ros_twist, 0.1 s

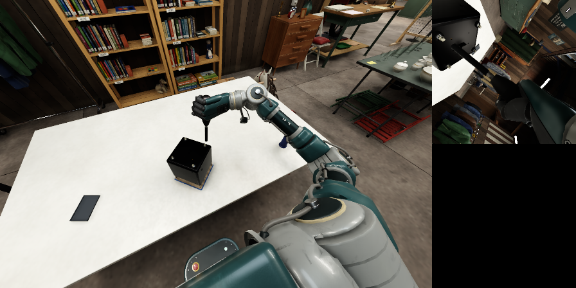R 550 -142 385, 83 55 -8, -56 83 -8, 0, tips 35 65 103, 20 35 72, 5 34 72, -9 30 68, -20 28 66. Base. Head -25 52. Camera 121 -37 714, 55 -26 -79, -43 -90 0

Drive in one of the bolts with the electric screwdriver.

twist: {linear: {x: 0.001, y: 0.004, z: -0.001}, angular: {x: 0.00, y: 0.00, z: 0.00}}
gripper: {position: 0.000}
thumb: {thumb_x: 0.000, thumb_y: 0.000, thumb_z: 0.000}
index: {index_x: 0.000, index_y: 0.000, index_z: 0.000}
middle: {middle_x: 0.000, middle_y: 0.000, middle_z: 0.000}
ring: {ring_x: 0.000, ring_y: 0.000, ring_z: 0.000}
little: {little_x: -0.011, little_y: -0.001, little_z: 0.009}
cmd_vel: {linear: {x: 0.000, y: 0.000}, angular: {z: 0.00}}
head: {pan: 0.00, tilt: 0.00}
